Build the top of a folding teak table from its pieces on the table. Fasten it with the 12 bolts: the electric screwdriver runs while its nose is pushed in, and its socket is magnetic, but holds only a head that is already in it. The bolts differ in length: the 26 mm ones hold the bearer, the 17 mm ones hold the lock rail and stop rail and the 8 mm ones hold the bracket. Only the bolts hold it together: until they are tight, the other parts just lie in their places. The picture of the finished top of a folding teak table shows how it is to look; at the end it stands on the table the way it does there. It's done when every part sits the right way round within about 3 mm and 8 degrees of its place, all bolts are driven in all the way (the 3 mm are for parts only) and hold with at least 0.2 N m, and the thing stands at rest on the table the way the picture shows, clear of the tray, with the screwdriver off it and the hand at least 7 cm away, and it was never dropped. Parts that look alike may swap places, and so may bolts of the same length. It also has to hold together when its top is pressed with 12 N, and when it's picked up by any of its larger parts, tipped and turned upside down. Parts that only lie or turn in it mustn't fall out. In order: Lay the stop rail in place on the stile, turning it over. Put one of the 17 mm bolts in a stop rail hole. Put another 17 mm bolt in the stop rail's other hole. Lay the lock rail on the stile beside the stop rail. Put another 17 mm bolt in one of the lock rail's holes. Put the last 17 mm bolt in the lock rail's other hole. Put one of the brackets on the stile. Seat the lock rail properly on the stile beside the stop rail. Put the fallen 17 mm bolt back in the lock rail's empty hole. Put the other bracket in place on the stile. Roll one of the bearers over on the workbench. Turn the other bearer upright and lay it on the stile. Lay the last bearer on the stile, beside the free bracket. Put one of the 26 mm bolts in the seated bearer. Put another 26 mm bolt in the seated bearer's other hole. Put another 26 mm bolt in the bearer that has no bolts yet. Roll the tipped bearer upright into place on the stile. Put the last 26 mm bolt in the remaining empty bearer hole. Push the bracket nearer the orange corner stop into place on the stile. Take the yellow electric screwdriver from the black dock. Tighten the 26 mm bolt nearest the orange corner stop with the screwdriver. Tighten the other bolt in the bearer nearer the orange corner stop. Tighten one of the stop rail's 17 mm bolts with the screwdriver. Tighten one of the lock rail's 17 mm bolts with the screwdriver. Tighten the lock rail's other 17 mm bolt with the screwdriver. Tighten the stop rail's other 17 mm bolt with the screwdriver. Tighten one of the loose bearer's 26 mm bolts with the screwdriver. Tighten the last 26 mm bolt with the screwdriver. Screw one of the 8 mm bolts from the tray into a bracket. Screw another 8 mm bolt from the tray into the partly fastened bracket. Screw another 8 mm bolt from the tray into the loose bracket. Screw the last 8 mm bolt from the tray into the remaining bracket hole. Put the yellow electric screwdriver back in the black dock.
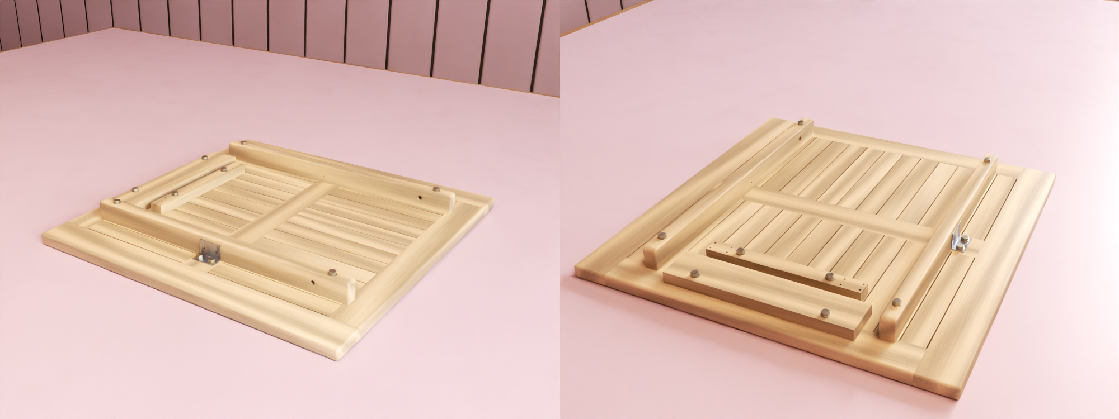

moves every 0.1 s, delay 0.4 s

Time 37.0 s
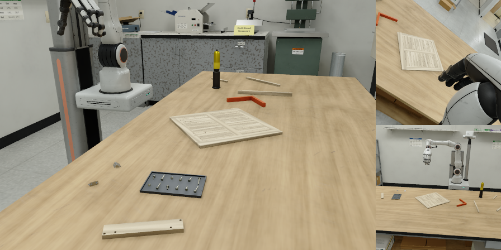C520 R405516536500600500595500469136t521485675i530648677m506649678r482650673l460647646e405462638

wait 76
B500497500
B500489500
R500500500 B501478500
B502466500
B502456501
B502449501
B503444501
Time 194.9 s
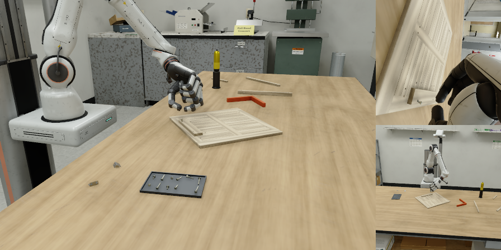C520 R491586523476563426596505473000t524552655i526581657m508561605r486557593l470555584e405467551

R502501466507510511500
R502501465509510511500
R502500464510509510500
R501500464511509508500
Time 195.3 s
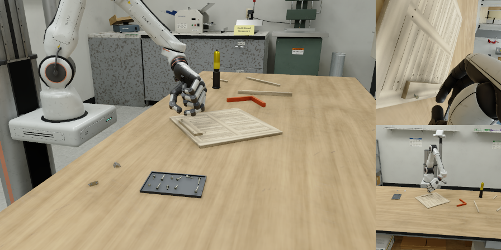C520 R491587515462563432592517464000t524552655i526581657m508561605r486557593l470555584e410468548

R500500464512508507500
R500500463513507507500
R500500463514507506500
R499500462515507504500
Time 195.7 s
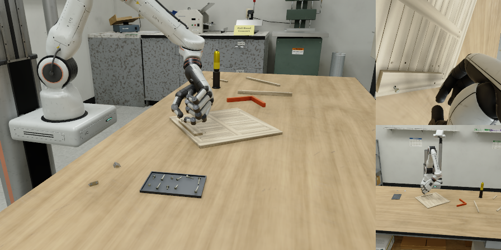C520 R491588500440562450579540454000t524552655i526581657m508561605r486557593l470555584e418472542

R498499461516506502500
R498500461516505500500
R498501461516504498500
R498501460516504496500
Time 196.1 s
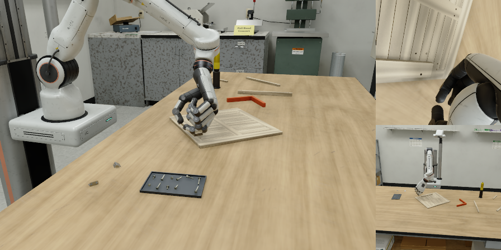C520 R490588485427562471568558455000t524552655i526581657m508561605r486557593l470555584e425476531

R497500458515504494500
R497500458515503493500
R497500460514503491500
R496500460513503489500
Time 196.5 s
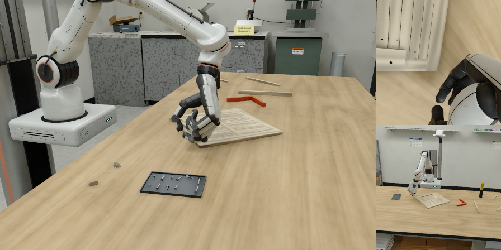C520 R490589469425566493564569466000t524552655i526581657m508561605r486557593l470555584e429482518

R496499461512502487500
R495499461510502485500
R495500462508502484500
R495500463507502484500
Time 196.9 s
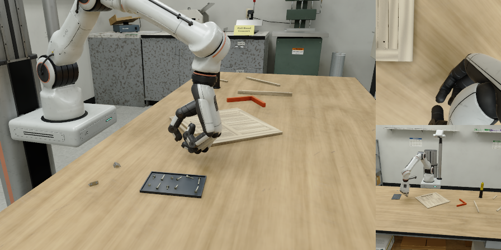C520 R489590452432572513569569479000t524552655i526581657m508561605r486557593l470555584e429489504

R495500464505502483500
R494500465503502482500
R494501467501502482500
R495501468499503483500
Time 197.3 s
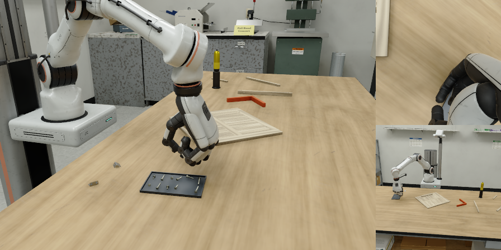C520 R489590436449582527582556488000t524552655i526581657m508561605r486557593l470555584e424494491

R495501469497503483500
R495501472496503483500
R495500476495503485500
R496500480495502488500
